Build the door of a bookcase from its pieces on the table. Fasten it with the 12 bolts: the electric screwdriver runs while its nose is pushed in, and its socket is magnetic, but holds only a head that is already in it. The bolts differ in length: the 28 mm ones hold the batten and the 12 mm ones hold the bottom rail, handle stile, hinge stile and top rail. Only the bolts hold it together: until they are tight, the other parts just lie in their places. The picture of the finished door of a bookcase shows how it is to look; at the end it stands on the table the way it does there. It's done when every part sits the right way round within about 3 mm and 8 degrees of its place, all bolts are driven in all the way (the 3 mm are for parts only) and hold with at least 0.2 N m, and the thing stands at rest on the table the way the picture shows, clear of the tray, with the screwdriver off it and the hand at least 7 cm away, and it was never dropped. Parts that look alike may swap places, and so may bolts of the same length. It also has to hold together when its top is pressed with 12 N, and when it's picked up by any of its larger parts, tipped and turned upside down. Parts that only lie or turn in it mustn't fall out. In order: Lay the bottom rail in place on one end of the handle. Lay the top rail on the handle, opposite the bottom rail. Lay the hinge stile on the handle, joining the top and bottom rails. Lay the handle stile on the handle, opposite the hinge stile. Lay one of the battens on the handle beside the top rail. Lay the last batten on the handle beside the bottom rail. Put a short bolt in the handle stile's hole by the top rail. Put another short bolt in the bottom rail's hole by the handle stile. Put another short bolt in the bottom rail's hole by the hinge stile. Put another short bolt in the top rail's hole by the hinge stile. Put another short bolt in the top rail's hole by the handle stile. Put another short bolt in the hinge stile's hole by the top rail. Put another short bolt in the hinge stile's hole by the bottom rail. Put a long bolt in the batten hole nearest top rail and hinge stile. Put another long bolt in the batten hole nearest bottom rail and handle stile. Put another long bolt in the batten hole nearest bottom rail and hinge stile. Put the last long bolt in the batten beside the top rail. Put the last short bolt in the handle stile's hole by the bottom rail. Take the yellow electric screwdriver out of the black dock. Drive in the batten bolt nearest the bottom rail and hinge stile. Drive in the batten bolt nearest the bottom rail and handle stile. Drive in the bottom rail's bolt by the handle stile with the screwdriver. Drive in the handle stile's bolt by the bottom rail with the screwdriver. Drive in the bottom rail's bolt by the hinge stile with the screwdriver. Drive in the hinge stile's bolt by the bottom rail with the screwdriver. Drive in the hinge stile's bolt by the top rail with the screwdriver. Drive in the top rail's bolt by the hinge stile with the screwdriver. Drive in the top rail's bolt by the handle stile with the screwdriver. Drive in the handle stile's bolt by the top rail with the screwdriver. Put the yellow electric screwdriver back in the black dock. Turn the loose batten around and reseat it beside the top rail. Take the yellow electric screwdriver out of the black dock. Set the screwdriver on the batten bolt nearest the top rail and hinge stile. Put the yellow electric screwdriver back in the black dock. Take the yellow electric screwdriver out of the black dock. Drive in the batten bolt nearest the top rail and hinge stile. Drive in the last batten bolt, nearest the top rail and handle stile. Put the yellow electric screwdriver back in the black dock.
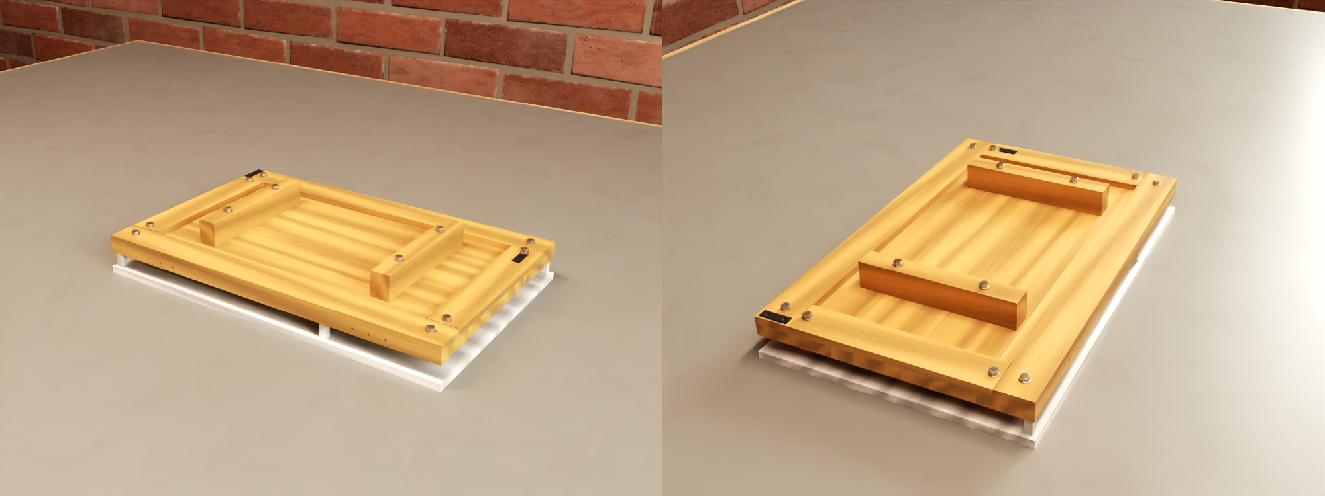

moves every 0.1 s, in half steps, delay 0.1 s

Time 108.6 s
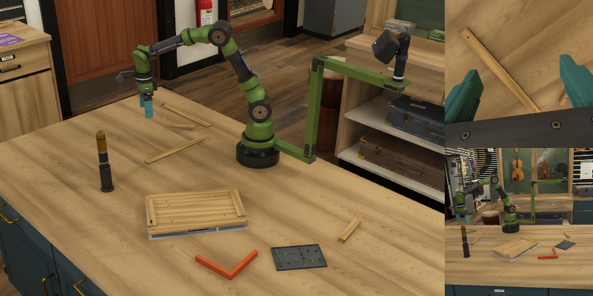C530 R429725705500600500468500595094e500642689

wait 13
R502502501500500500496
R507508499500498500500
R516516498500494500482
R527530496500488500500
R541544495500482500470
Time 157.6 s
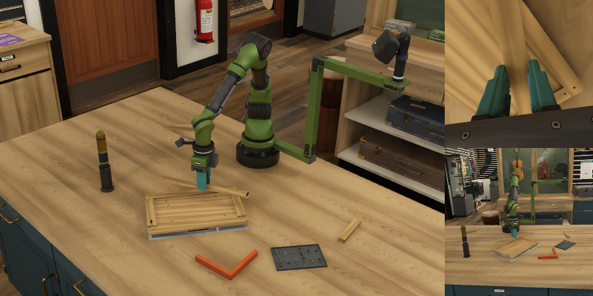C530 R487746606500600501528500596025e529641653

R510508437500462500500
R510508437500462500500
R509508439500464500500
R509506445500466500500e500522468
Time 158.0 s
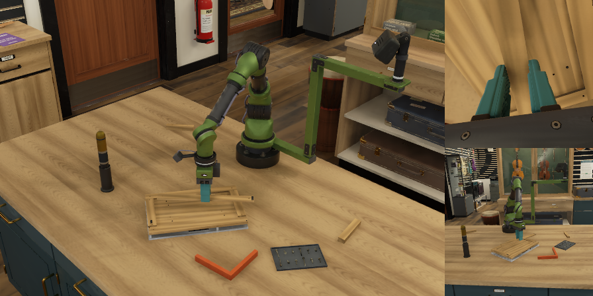C530 R489748592500600501501499600025e528646645

R508506454498472499500
R508504464498480499500
R504502480499488502500
hold
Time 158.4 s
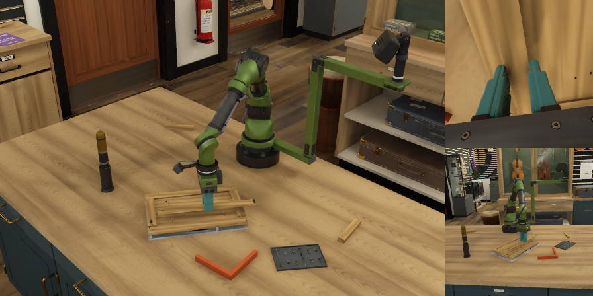C530 R491749583500600500482500598025e527650639

hold
hold
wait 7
R496504494
R489508485
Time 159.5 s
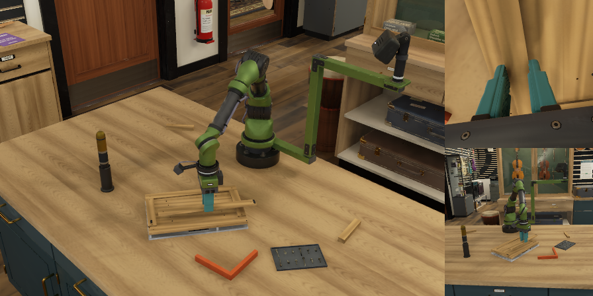C530 R491749583500600500481500598025e527650638

R483514474
R478522463
R476526462498502499500
R478524468
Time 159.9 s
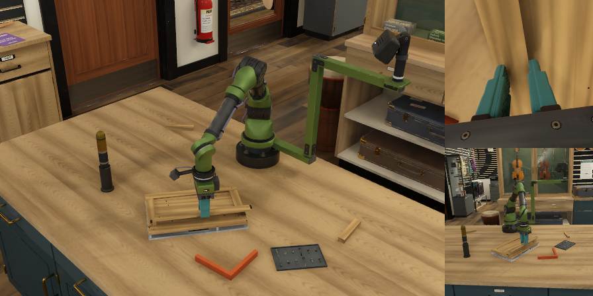C530 R487752578500600501481499598025e525655633

R485520479
R495514491
R499506497
R500502500
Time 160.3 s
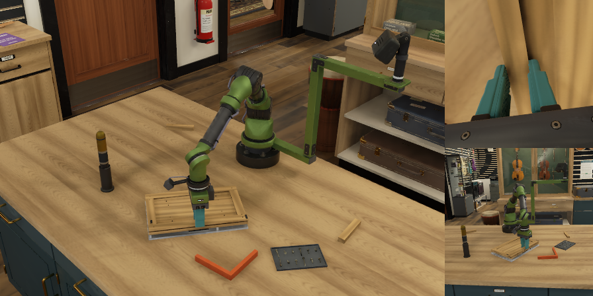C530 R484756573500600500482500598025e522660629

hold
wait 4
R499500502501498498500
R499500502503498499500
R498502499
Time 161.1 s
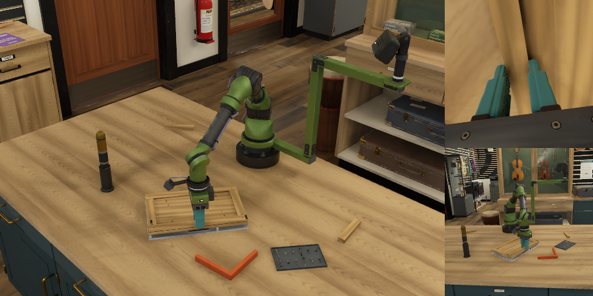C530 R484756573500600500481500598025e521660629

R500504500
R500504500
R500504500
R500504500
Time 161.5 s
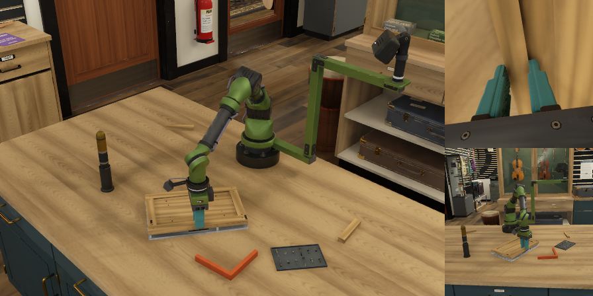C530 R484757573500600501481499598025e521661629

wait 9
R500504500500498500514
R500504500500498500508
hold
hold
hold
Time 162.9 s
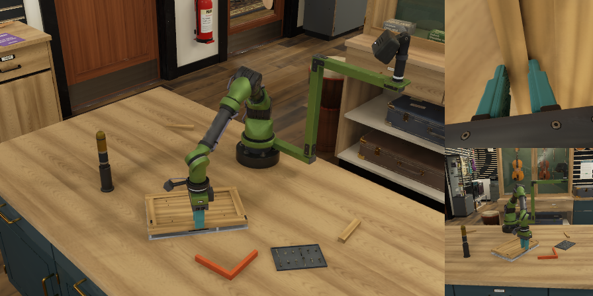C530 R484757573500600501481499598032e521661629

R500500500
hold
hold
R500498500
R500494500
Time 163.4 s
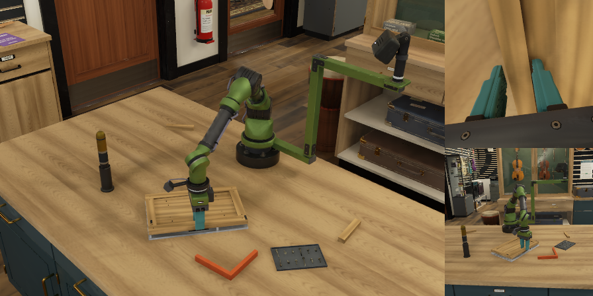C530 R484758573500600501480499598033e521661629

R500488500
R500482500500502500500
R497476501500504500507
R495472507500508500500
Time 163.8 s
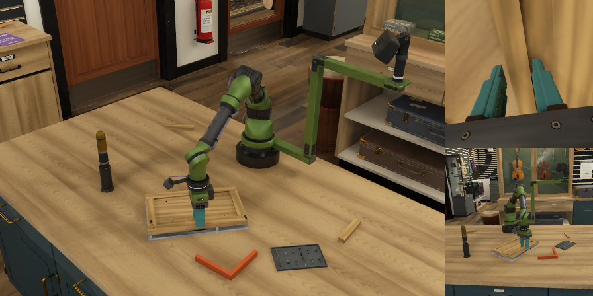C530 R484755573500600501481499598033e522660630

R491468512500516500520
R487468516500524500500e510486513
R483468521500530500516
R482468523500534500500
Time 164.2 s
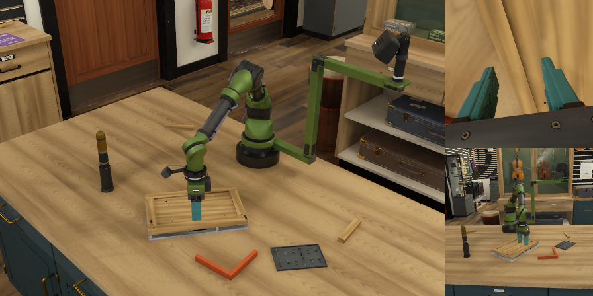C530 R482748576500600500495500600060e523657632

R480468522500536500516
R480468522500536500500
R481470527500536500509
R481470527500536500500
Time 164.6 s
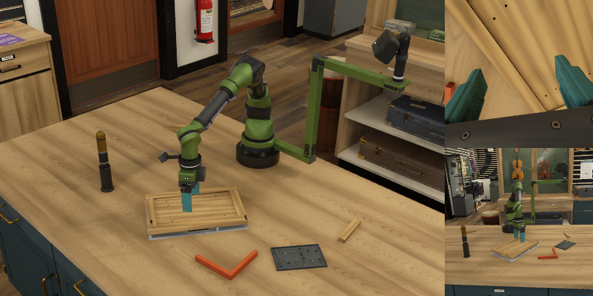C530 R478741581500600500522500598090e524653636

R480470524500536500500
R480470522500534500500
R483474521500530500500
R486478518503526499500
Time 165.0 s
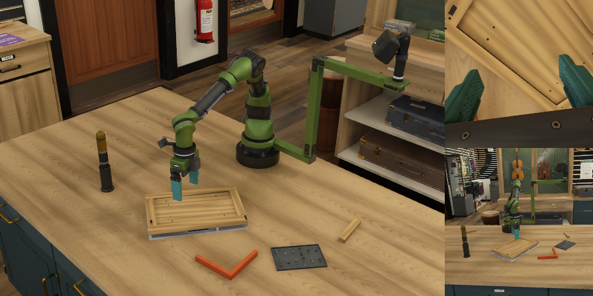C530 R474734586500600500546500589092e524650639

R490486513502518501500e506498500
R493494506500508500500
hold
hold
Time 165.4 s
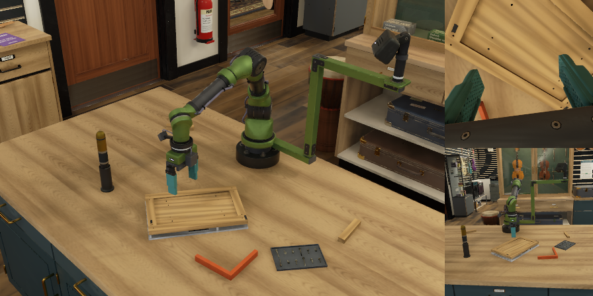C530 R472732589500600500556500583092e525649640

hold
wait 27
R502500501
R511500500500498500500
R524502499500494500500
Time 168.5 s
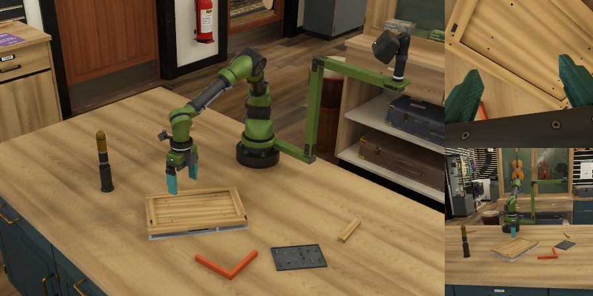C530 R472732589500600500556500583092e524649640

R546506497499486497500
R567508494498480495500
R587508494498476495500
R597510494498472495500
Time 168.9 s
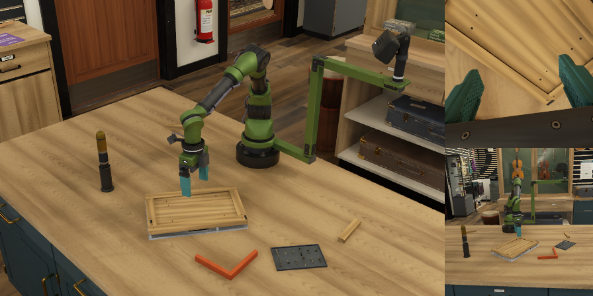C530 R483733588503600499546500589092e528647643

R602510493497470492500
R603510496497470492500
R605510497499470493500e528490516
R605510497499470491500
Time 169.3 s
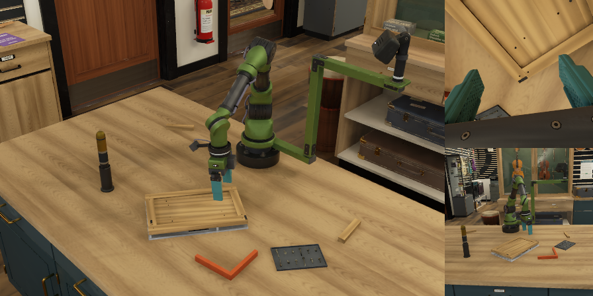C530 R506735587508600498525500597092e533643648

R605512497499470491500
R605512495499470491500
R605510497501470492500e510498502
R603508496500470494500
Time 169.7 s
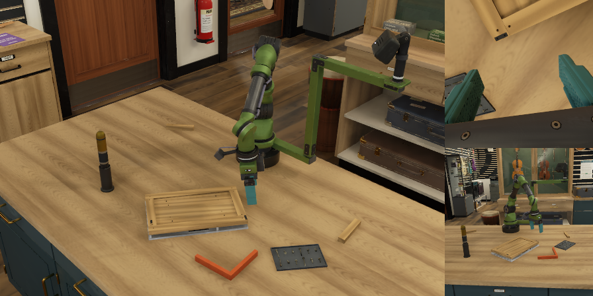C530 R528738586514599500502500600092e538642650

R603508496500470494500e506502496
R605510497501470492500
R602510498501470492500e505510483
R604512499501470492500
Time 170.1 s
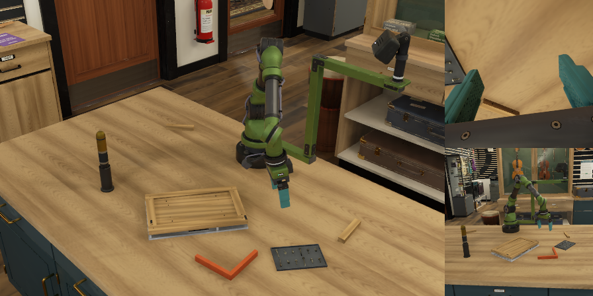C530 R551740585518598505480499598092e540643649

R598512496501472492500e508516475
R596510497503472493500
R581508498502476494500e505520472
R565506498502482494500
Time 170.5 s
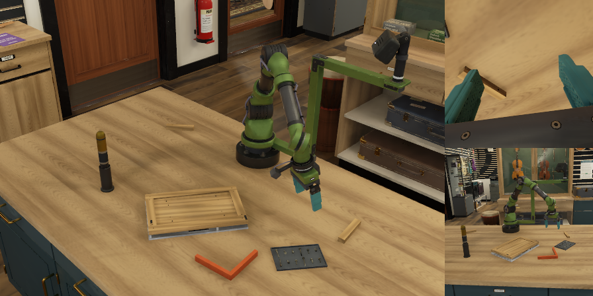C530 R572742584522597511459499591092e543646644

R538502498500490496500
R515500500
hold
hold
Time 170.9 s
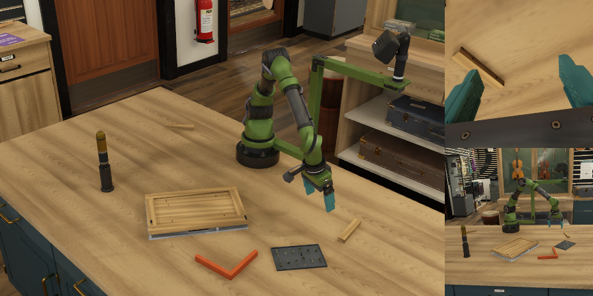C530 R579743584523597512453500588092e544648641

hold
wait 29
R503502499502498501497
R506504496503496499507
R514506491502492494490
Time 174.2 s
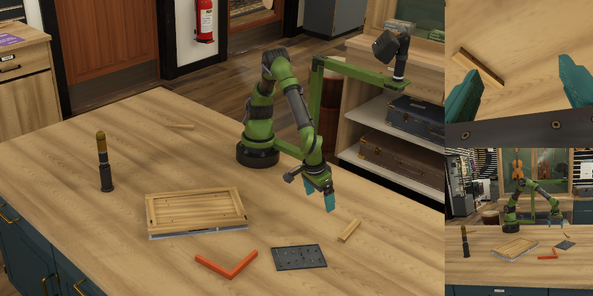C530 R579743584523596513452499588092e544649640

R524510484503486493500
R532514478506482491465
R543518474509476488500
R549520470510472487470
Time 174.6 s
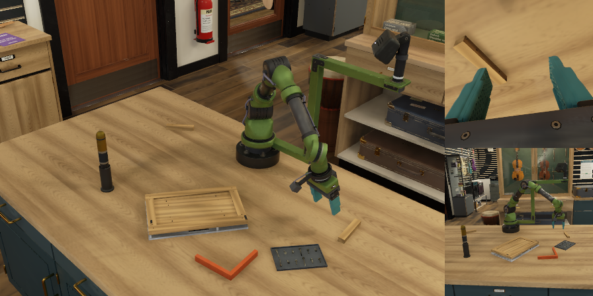C530 R585745580526594519443499582063e544653634

R549522468510472485500
R547522469510474487494
R543524474511476489500e516580450
R534526479508480490500
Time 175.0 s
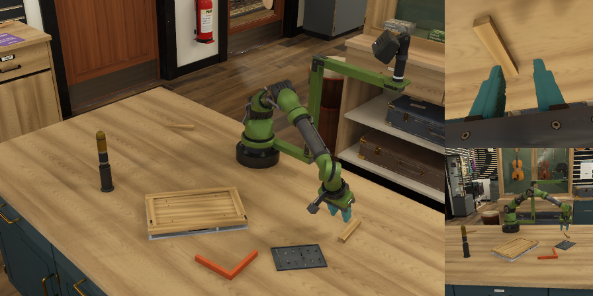C530 R595750573530590533427499568036e548668622

R523528486505486493500e504566469
R514528491503492497500
R505526493501496498500
R501518496
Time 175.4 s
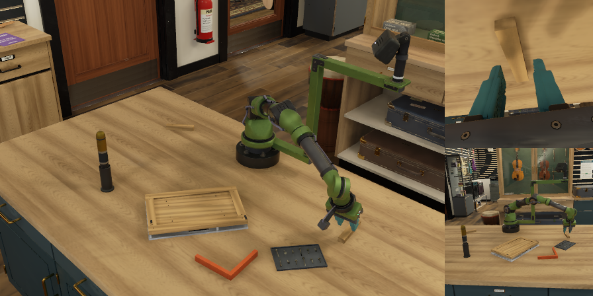C530 R599756571530587540421500561036e549683615

R501508498
hold
hold
hold
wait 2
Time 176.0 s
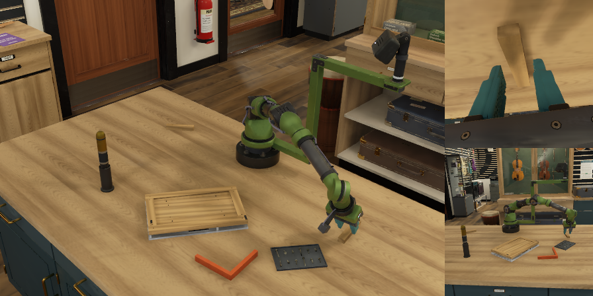C530 R600758570530587539420500561036e550684615

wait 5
R500502500
R500504500
R500508500
R500512500
R500514500
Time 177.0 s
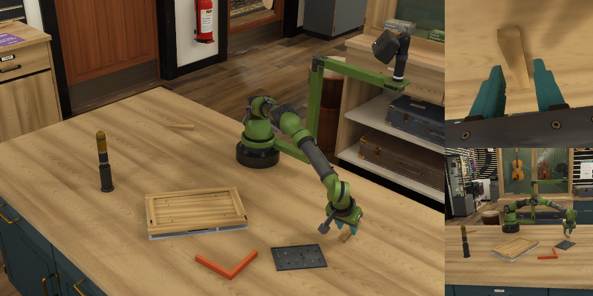C530 R600759570530587539420500561036e550685614

R500514500
R501512498
R501510498
hold
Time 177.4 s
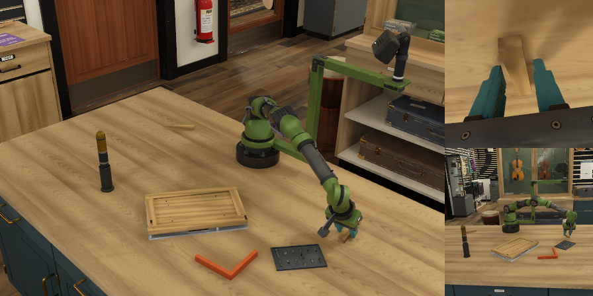C530 R600762570530587539420500561036e550687614

hold
R500500500500500500464
hold
hold
hold
